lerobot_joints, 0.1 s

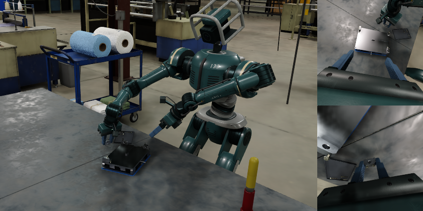R joints 60 28 -66 69 -132 103 -47, 537 -274 38, -7 -35 -93, 99 -17 -2, 31. L joints -65 144 51 100 132 -26 -35, 518 60 208, 24 -63 -74, -94 -35 0, 90. Torso joints 372. Base. Camera 1496 991 816, -68 -65 -34, -70 72 3
{"right_j1.pos": 59.9, "right_j2.pos": 28.1, "right_j3.pos": -66.0, "right_j4.pos": 68.5, "right_j5.pos": -132.0, "right_j6.pos": 103.2, "right_j7.pos": -46.8, "right_grip.pos": 28, "left_j1.pos": -64.9, "left_j2.pos": 144.0, "left_j3.pos": 51.2, "left_j4.pos": 100.3, "left_j5.pos": 132.3, "left_j6.pos": -25.9, "left_j7.pos": -34.6, "left_grip.pos": 82, "t1.pos": 372.2, "forward.pos": 0.0, "left.pos": 0.0, "turn_left.pos": 0.0}

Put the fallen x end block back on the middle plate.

{"right_j1.pos": 62.0, "right_j2.pos": 28.2, "right_j3.pos": -66.2, "right_j4.pos": 70.7, "right_j5.pos": -129.8, "right_j6.pos": 103.6, "right_j7.pos": -53.9, "right_grip.pos": 18, "left_j1.pos": -64.9, "left_j2.pos": 143.9, "left_j3.pos": 51.2, "left_j4.pos": 100.3, "left_j5.pos": 132.3, "left_j6.pos": -25.9, "left_j7.pos": -34.7, "left_grip.pos": 82, "t1.pos": 372.2, "forward.pos": 0.0, "left.pos": 0.0, "turn_left.pos": 0.0}
